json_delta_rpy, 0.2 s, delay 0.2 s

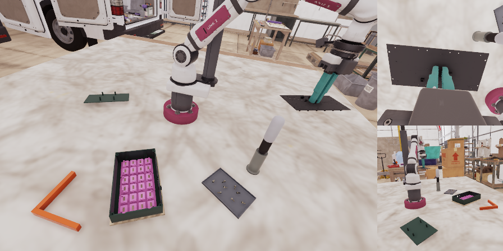R 110 469 1016, 0 1 -100, 37 -93 -1, 7. Camera 697 155 1258, -78 -12 -62, -23 97 10

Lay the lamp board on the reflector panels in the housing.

{"arm": {"position": {"x": 32.7, "y": -26.5, "z": 5.3}, "rotation": {"roll": -0.2, "pitch": 0.3, "yaw": -6.0}, "grip": 0.00}}
